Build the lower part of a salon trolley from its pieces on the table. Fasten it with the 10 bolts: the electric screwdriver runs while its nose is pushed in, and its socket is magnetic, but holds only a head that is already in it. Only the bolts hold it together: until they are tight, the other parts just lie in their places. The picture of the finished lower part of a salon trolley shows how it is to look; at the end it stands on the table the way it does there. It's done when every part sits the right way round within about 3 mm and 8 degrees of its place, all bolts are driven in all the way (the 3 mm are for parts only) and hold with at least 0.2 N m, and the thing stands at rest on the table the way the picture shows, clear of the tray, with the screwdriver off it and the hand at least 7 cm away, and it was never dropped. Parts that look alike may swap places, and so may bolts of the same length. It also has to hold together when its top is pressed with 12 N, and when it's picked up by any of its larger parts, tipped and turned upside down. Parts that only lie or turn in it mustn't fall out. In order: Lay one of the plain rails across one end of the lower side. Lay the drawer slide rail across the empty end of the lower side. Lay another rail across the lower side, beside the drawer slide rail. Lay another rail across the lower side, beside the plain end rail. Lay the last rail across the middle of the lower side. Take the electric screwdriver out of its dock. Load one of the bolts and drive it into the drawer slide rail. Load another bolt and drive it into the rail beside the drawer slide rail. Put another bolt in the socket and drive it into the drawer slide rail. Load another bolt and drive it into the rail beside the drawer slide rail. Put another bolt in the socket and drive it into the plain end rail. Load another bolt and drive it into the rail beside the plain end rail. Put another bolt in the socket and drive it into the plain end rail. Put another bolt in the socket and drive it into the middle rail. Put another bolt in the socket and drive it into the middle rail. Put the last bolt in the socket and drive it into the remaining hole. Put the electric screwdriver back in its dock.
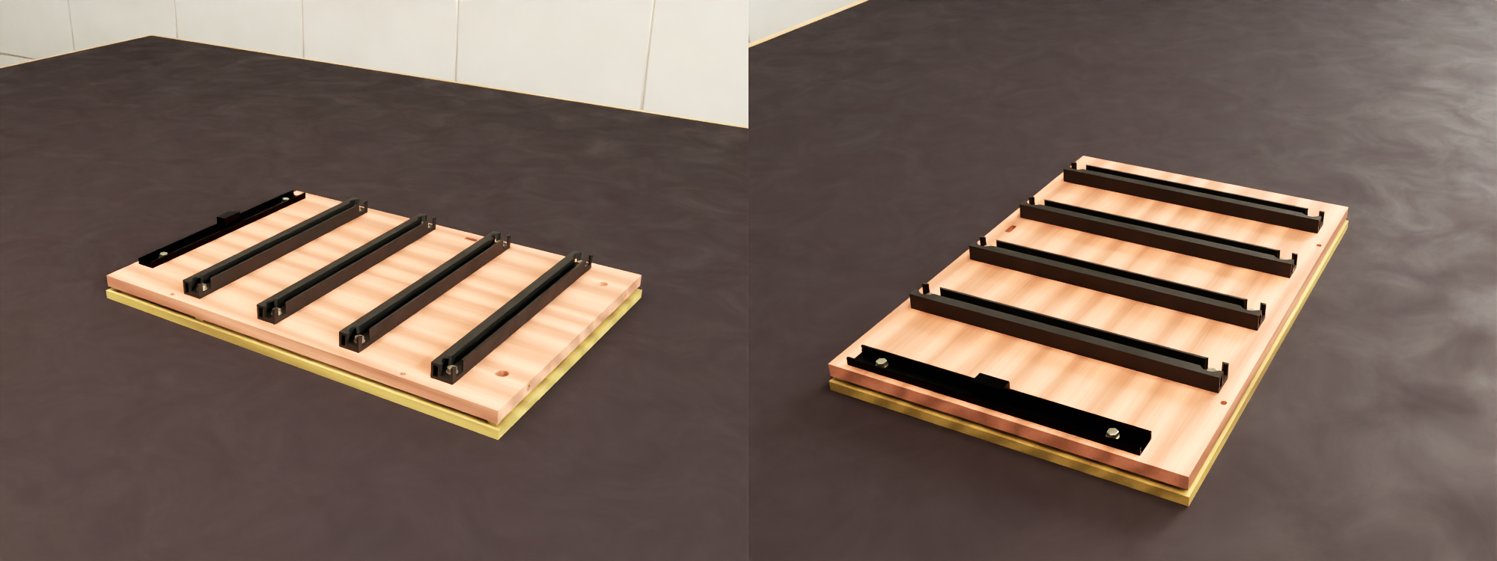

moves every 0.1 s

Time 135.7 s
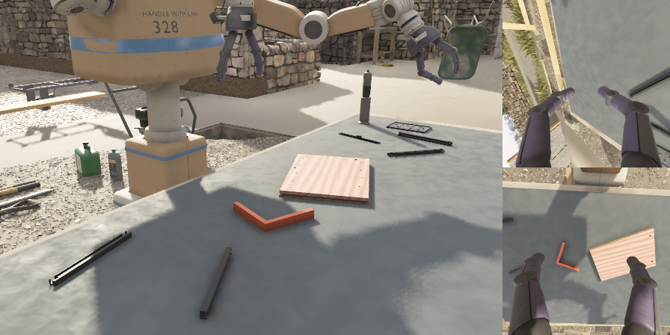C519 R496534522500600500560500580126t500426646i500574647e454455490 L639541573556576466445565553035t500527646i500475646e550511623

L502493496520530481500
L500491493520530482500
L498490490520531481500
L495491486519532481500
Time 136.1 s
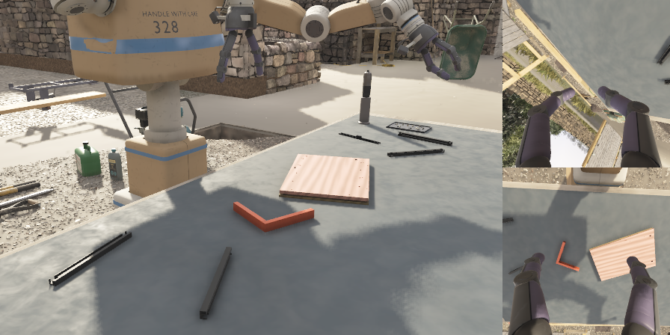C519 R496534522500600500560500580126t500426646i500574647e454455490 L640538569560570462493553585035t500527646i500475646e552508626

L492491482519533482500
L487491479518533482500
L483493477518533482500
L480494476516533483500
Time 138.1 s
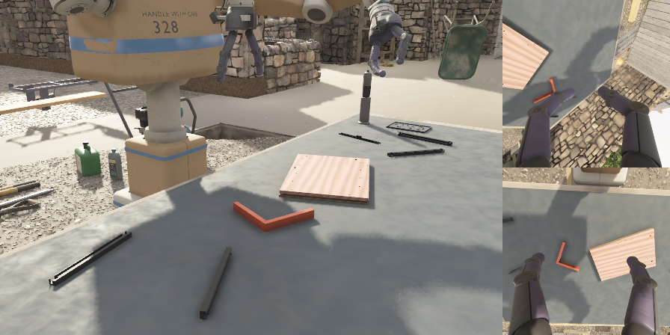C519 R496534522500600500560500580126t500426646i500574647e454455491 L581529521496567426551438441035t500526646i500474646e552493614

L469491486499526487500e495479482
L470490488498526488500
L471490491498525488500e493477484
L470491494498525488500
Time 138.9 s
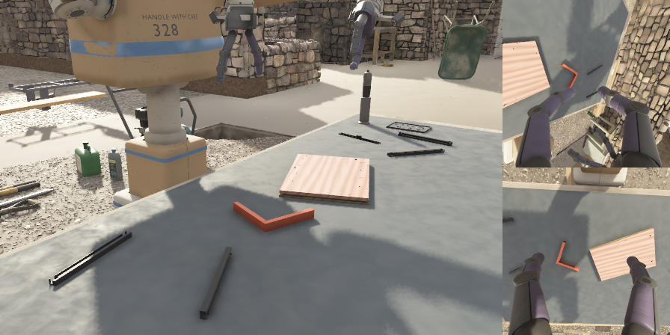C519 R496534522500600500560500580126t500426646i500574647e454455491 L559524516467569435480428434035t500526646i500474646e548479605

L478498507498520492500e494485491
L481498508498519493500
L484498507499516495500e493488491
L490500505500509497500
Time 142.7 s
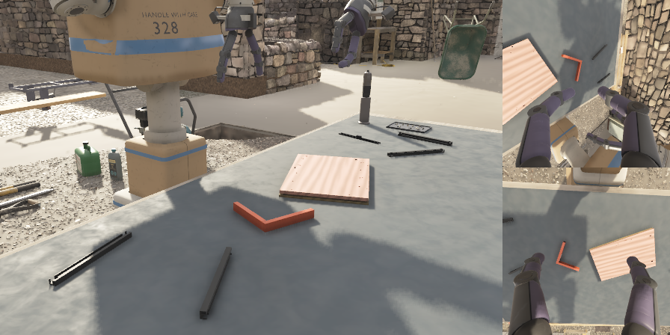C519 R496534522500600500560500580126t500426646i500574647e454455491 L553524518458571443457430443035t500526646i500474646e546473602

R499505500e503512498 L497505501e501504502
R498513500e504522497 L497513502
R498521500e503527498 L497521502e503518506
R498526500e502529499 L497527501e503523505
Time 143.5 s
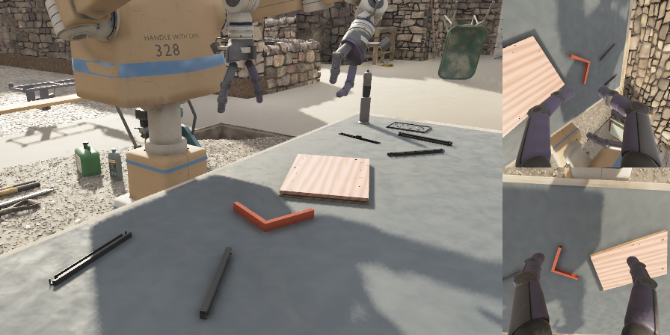C519 R496553522500600500560500580126t500426646i500574647e456475489 L552543519458571443457430443035t500526646i500474646e549489607

R498520501e498524502 L498520500e500521502
R498513501e497517502 L498512501e499513502
R498505500
L498499501
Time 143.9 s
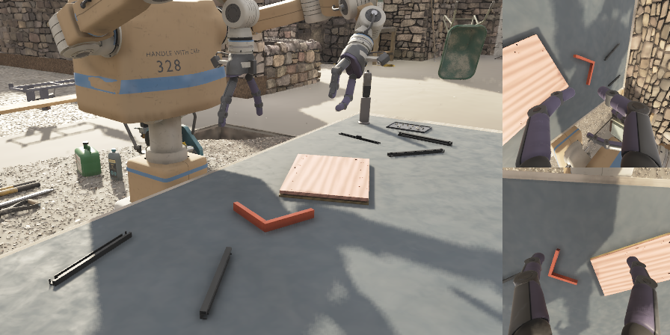C519 R496559522500600500560500580126t500426646i500574647e456482489 L552549519458571443457430443035t500526646i500474646e550495609

hold
hold
hold
hold
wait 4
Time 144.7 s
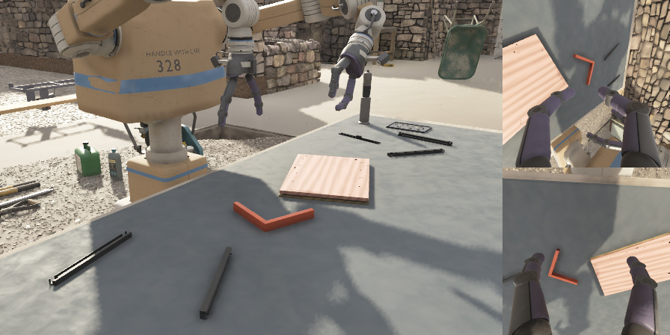C519 R496559522500600500560500580126t500426646i500574647e456481489 L552549519458571443457430443035t500526646i500474646e550494609

hold
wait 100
B501500505
B502501518
B504503536
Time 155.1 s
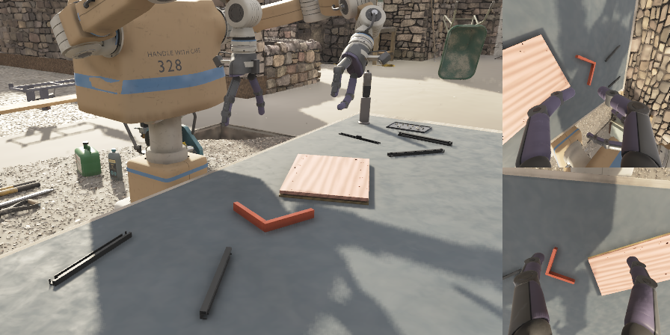C519 R499559524500600500557500582126t500426646i500574647e459481489 L555549523460571442459430442035t500526646i500474646e549494611

B506504550
B507504559
B507504562
B506504555
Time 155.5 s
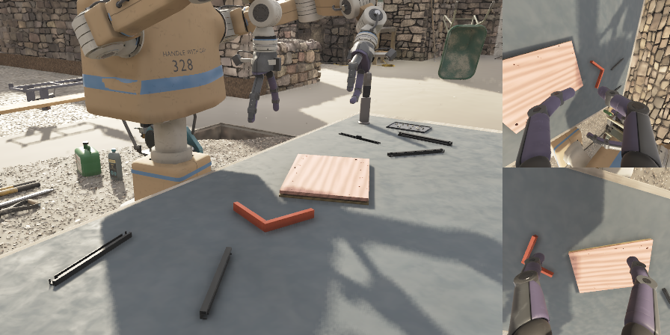C519 R512559535500600500542500591126t500426646i500574647e477481494 L567549544471571436470429436035t500526646i500474646e547494629

B505503542
B503502523
hold
hold
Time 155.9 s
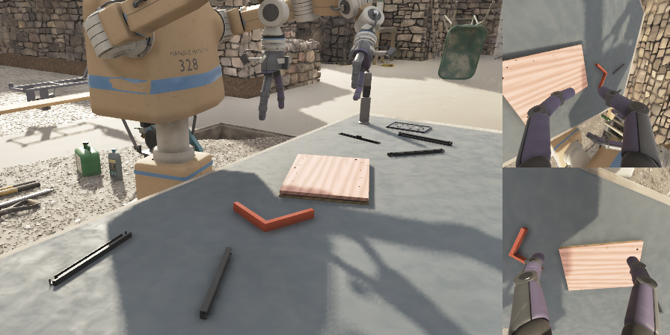C519 R516559540500600500536500593126t500426646i500574647e486481497 L570549551474571434474429434035t500526646i500474646e544494638

hold
hold
hold
hold
hold
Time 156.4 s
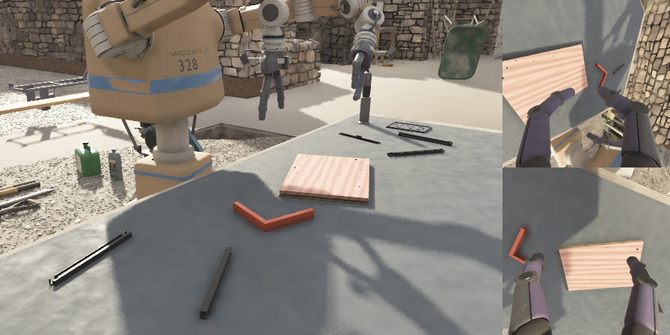C519 R516559540500600500537500593126t500426646i500574647e486481497 L570549551474571434474429434035t500526646i500474646e545494638

hold
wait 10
R498499499t500505500i500494500
R498501495500502500500t500512500i500488500
R496503489500504500500t500512500i500489500e496499491
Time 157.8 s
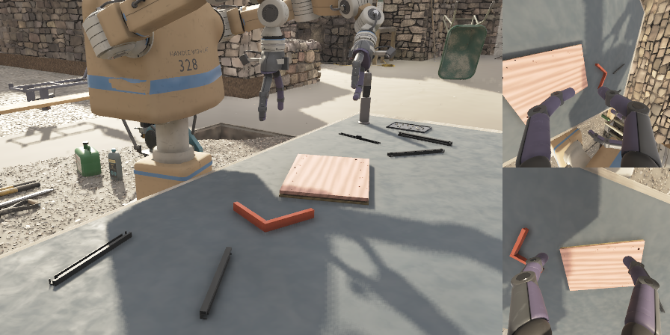C519 R515560539500600500538500592114t500434647i500565647e485482496 L570549551474571434473429434035t500526646i500474646e544494638

R493505478500507500500t500510499i500490499e491494482
R491506469500509500500t500507500i500489500e486491475
R490507460500512500500t500505500i500489500e481489471
R489508454500515500500t500505500i500488500e477489469
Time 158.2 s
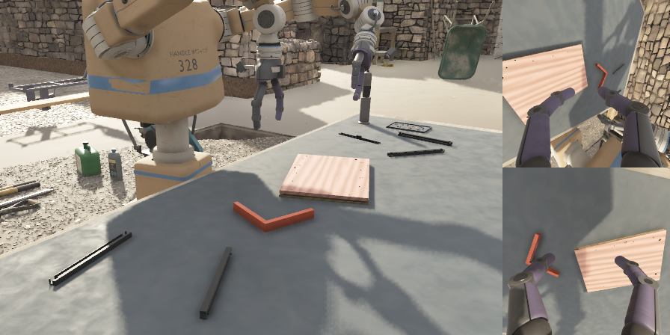C519 R512563524500600500552500586092t500443646i500552647e480478487 L570549551474571434473429434035t500526646i500474646e545494638

R488507450500516500500t500506500i500489500
R488507449500516500500t500507500i500489500
R488509449500516500500t500508500i500488500e478508466
R487510450500516500500t500508500i500488500
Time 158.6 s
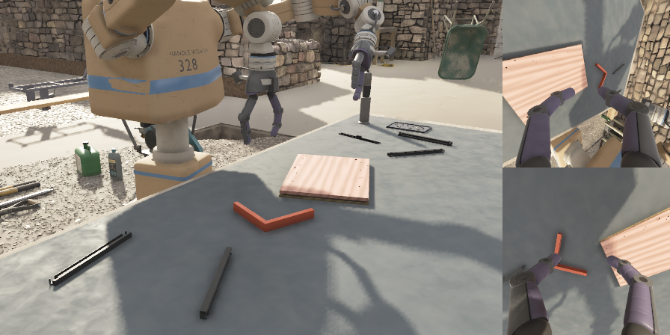C519 R508567503500600500571500571070t500452646i500539647e469479472 L570549551474571434473430434035t500526646i500474646e545494638

R487510451499516500500t500508500i500488500
R487510451499515500500t500508500i500488500
R487510452499515500500t500508500i500489500
R486510452499516500500t500512500i500494500e476510480
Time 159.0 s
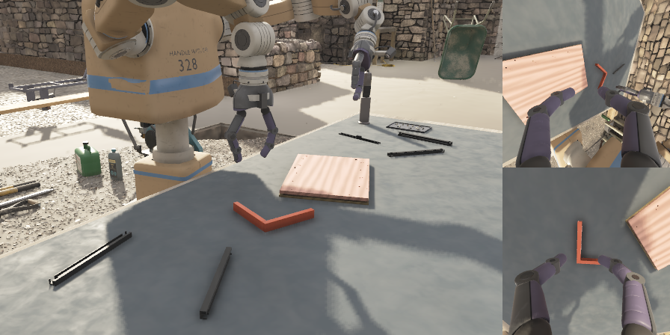C519 R503571484500600500583500556049t500461646i500526647e458484460 L570549551474571434473430434035t500526646i500474646e545494638

R486510453499516500500t500512500i500496500
R487509453499516500500t500512500i500498500
R488509452499516500500t500503499i500492498
R489509450499516500500t500512496i500479492
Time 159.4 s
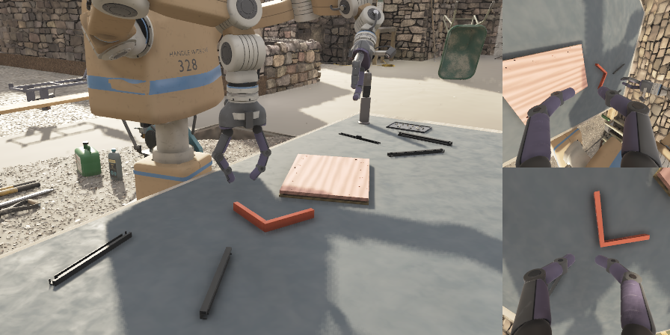C519 R497577461500600500595500532029t500474646i500519646e448488452 L570549551474571434473430434035t500526646i500474646e544494638

R489510451499515500500t500520492i500468485
R488512451499516500500t500518494i500477489
R488511453499516499500t500494503i500517506
R487510453499516499500t500490505
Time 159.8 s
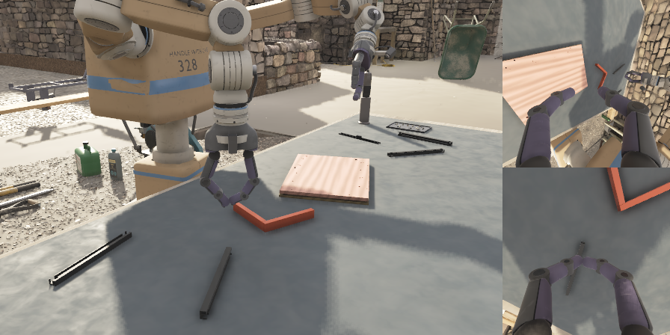C519 R492582440500600500600500509007t500484643i500507642e442494449 L570549551474571434473430434035t500526646i500474646e545494638

R487512455499515500500
R488514458499514500500i500509503
R491516465499513500500
R493517473499510500500
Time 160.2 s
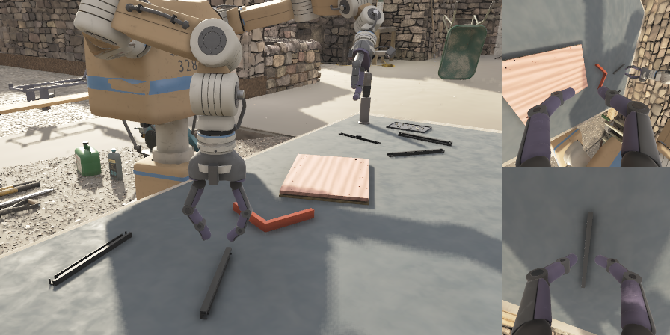C519 R488589422500600501599500488027t500478646i500522647e443499448 L570549551474571434473430434035t500526646i500474646e545494638

R497516485
R499513495
R500506500499500499500
hold
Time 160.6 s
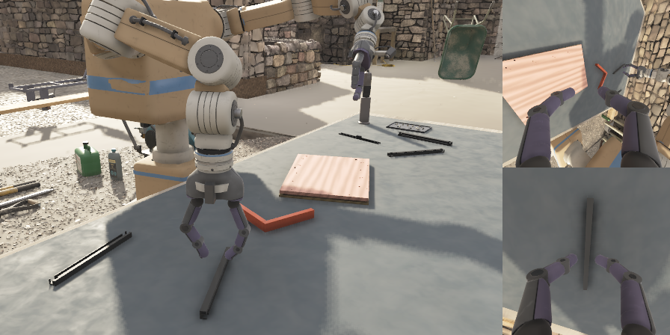C519 R487594419500600500599500486027t500478646i500522647e445503448 L570549551474571434473430434035t500526646i500474646e545494638

R499498502
hold
hold
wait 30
R500500502
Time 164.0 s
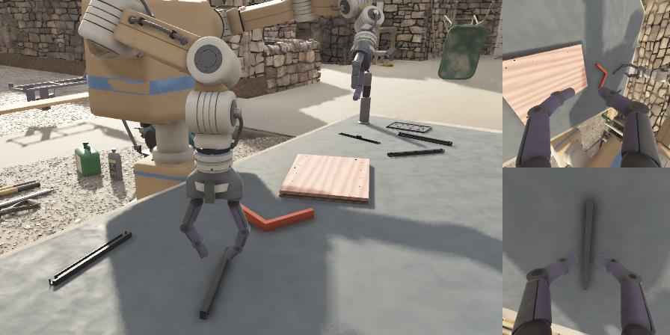C519 R487594419500600500599500486027t500478646i500522647e444503448 L570549551474571434473430434035t500526646i500474646e545494638

R500504503
R500508503
R500513503499501500500
R500515502e507516501
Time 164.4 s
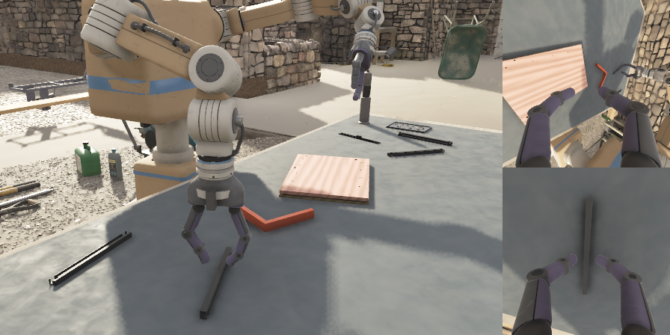C519 R488598420500600500599500486027t500478646i500522647e445505448 L570549551474571434473430434035t500526646i500474646e545494638

R499513502
R498510501500500500500
R499507502
R500502502
